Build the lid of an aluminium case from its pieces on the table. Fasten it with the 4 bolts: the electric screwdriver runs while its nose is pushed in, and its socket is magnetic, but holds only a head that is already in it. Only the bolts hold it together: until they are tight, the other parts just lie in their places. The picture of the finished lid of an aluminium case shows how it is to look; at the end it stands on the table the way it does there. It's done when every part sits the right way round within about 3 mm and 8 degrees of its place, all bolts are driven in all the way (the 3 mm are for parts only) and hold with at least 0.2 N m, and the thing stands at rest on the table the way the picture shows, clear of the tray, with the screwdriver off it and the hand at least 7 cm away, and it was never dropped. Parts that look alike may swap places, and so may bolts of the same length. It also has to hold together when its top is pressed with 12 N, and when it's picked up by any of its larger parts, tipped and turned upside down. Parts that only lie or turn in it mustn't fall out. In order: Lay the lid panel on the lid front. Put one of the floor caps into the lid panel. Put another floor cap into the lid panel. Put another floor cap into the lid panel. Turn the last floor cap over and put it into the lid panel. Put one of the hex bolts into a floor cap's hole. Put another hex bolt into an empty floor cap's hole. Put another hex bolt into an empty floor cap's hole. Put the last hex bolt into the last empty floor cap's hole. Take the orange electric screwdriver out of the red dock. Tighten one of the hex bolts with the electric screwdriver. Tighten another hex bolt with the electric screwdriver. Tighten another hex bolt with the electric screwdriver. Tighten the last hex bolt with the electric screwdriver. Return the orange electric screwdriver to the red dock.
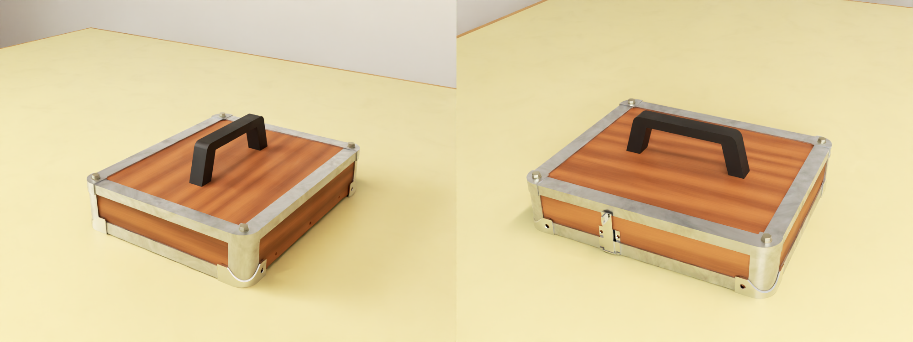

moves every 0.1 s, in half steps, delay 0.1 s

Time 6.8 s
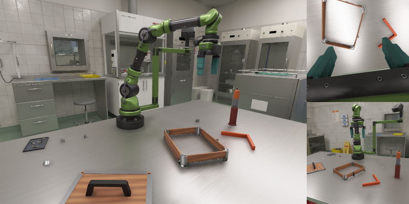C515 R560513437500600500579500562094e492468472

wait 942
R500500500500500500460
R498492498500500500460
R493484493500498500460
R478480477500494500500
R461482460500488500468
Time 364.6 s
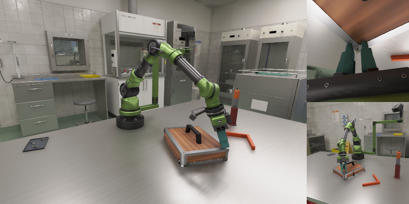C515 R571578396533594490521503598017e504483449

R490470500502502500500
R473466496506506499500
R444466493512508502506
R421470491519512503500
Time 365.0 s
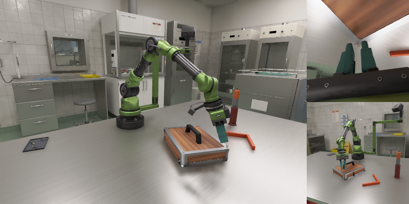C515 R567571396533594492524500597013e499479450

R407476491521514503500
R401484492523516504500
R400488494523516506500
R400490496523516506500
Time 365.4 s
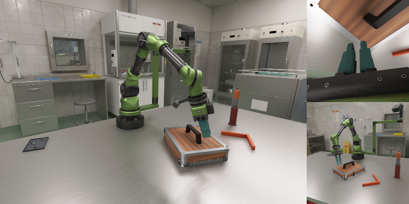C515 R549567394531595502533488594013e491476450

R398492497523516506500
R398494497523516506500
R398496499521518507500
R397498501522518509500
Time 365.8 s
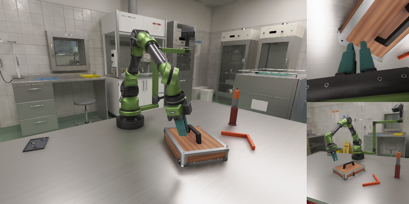C515 R524565393527595516546472584013e482474448

R397498501524516510500
R397500501524516510500
R399500503522516511500
R400500507522516511500
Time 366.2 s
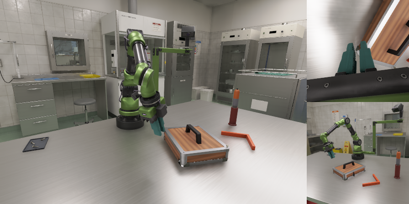C515 R504564393524593527557463573013e477474446

R400502509522514511500
R398504509520514511500
R398506509520516513500
R398506511523516514500
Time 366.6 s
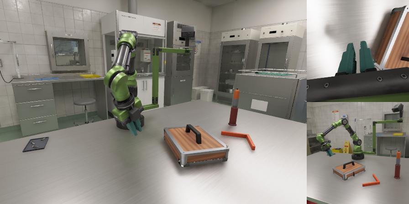C515 R479565395521589541570457558013e470477440

R398506511521514515500
R399508513520514513500
R399508515520514513500
R399508517521514515500
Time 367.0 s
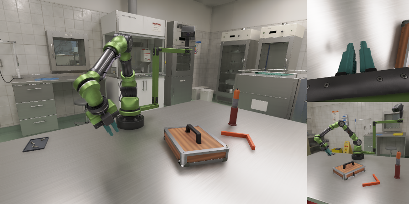C515 R456566398518583552580457542013e464482433

R400508519519514517500
R400510521519512517500
R402512522519512517500
R402512522519512517500
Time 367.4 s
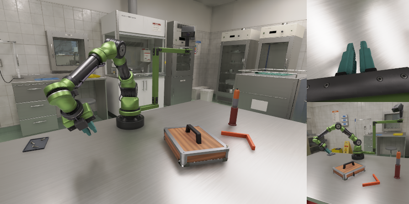C515 R434568402514577563588462527013e457489427

R401512525519512517500
R401512527519512517500
R401512529519510517500
R404514530519510517500
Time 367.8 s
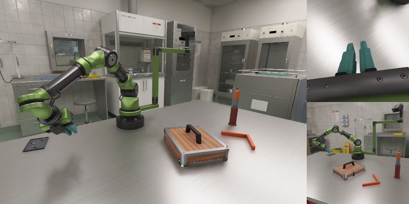C515 R415571407511569571594469515013e450496423

R404516532517510519500
R406518534517508519500e468564479
R407520536517508519500e475578474
R409522535517508519500e472588478
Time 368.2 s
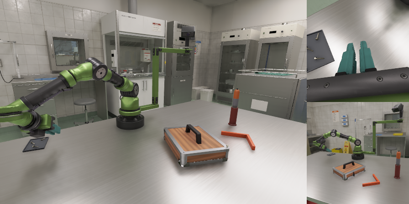C515 R391575415508559581598483503013e439514417

R411524537515508518500e464592488
R417528538515506518500e459588499
R429532538513504516500e461576507
R448532531508502511500
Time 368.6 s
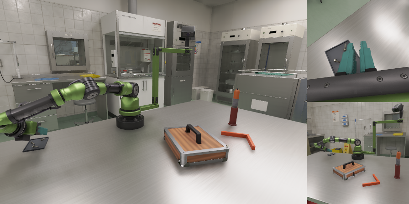C515 R373580424506549587600496496013e430533417

R473526521503500506500
R488518512e496518501
R497508505500500502500
hold
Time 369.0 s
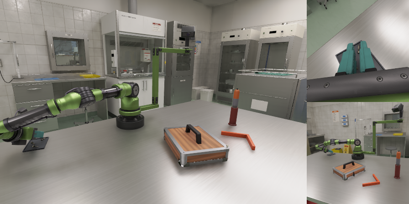C515 R367585428505547588600500495013e428537418

R500500500500500500500
hold
hold
hold
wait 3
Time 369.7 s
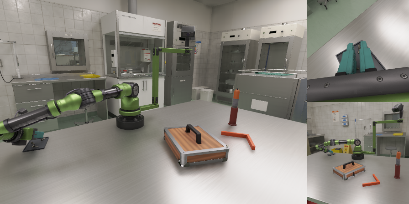C515 R367585428504547588600500495013e428537418

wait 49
R500502500
R501506504500502500500
R501512508
R500516510500502500500
R500516510
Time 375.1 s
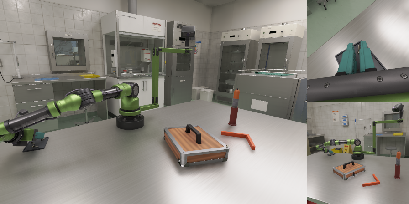C515 R367588429505547588600500494013e428538418

R500512510
R501510506
R501506504
R501504504500500500497
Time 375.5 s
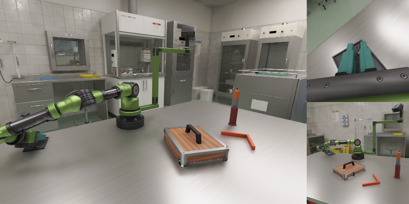C515 R367590431506547588600500493013e428539417

R500502502500500500497
R500500500500500500497
R500500500500500500497
R500500500500500500497
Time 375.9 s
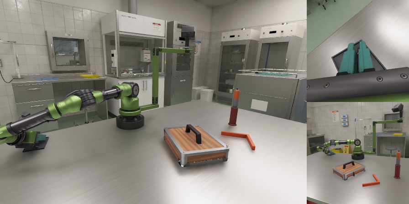C515 R367590431506547588600500493010e428539417

hold
hold
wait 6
Re491486506
hold
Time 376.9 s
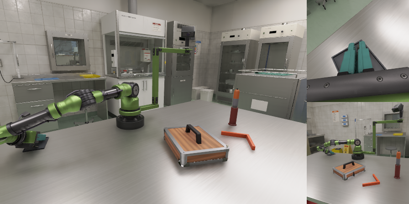C515 R367590431506547588600500493008e428538418

hold
hold
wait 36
R500496500
R500492500
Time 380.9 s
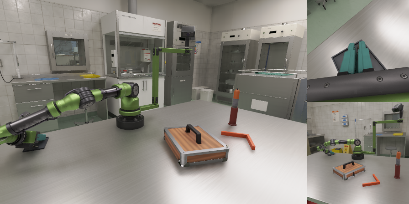C515 R367590431506547588600500493008e427537418

R502480498e509498494
R506470497
R524460488493498497500
R549452478487498492500
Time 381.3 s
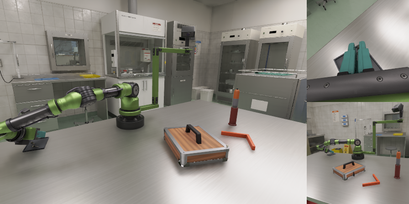C515 R368585431506548588600500494008e429535417

R570454468482496489500
R581462464480496489500
R589468463478496487500
R593472462476496488500
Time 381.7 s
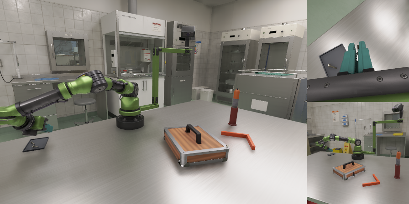C515 R387575423507561579600491498008e446515415

R595476462476494488500
R595480464476494488500
R596482466476494488500e567442525
R598484466476494488500
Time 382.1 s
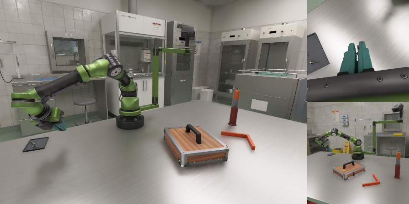C515 R405571416509573568598483505008e458503418

R598484466476492490500
R598486467474492490500
R598488469474492490500e556452543
R599488471474492490500
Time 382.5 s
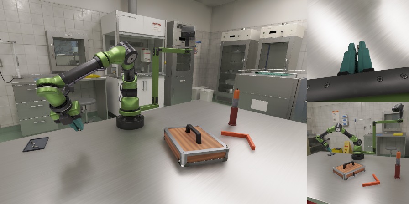C515 R426567408511584553596478515008e472491425

R599490471474492490500
R599490471474492490500
R601492471474490492500e541470552
R599494473474490492500
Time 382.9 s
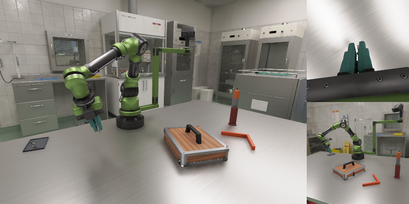C515 R451565401514593534593475528008e484480440

R599496475474490492500
R600496477475490494500
R600496479475490494500e527480552
R600498479475490494500
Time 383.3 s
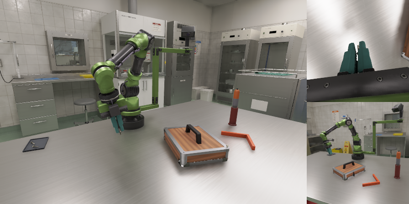C515 R473564396517597517589478539008e491475451

R600500479473490496500
R598504482473490496500
R598506482473490496500
R601506483473490496500
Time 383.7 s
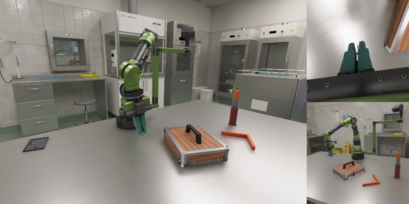C515 R495565392519598499585485550008e495472461

R603508485473488496500e528502534
R601512485473490498500
R595520488475490498500
R587526490478490500500
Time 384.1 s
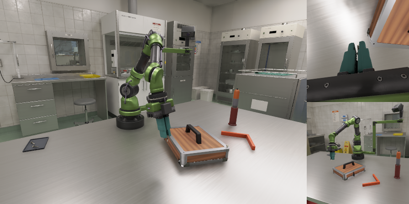C515 R515567389521596483581493558008e500473466

R566530493482494499500
R540530495488496500500
R516526497
R506520499
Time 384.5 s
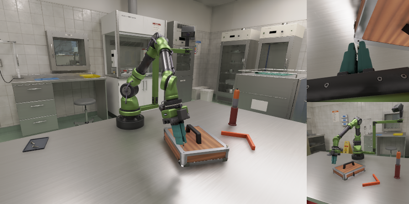C515 R527574387521594473578500562008e507477468

R500510500
hold
hold
R500500500
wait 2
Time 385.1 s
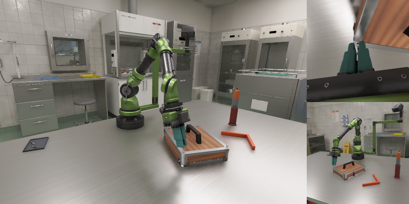C515 R527575387521594473578500562008e507477467

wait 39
R500502500498500498500
R500504500
R500504500498500498500
hold
R500502500
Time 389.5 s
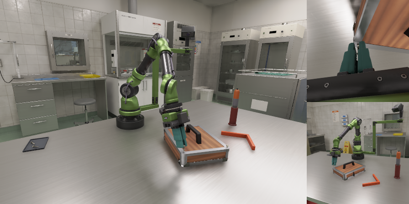C515 R527576387523593472579500562008e507477467

R500504500
R500504500
R500504500
R500504500
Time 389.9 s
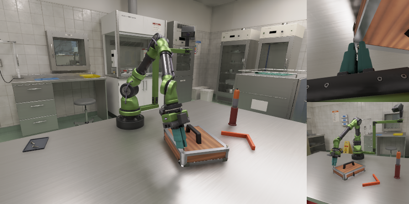C515 R528576387523593472579500562008e507477467

R500504500
R500506500
R500506500
R500506500502500502500
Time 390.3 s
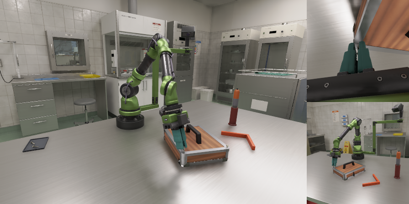C515 R528578387523593472579500562008e507477466

R500506500
R500506498
R500502500
hold
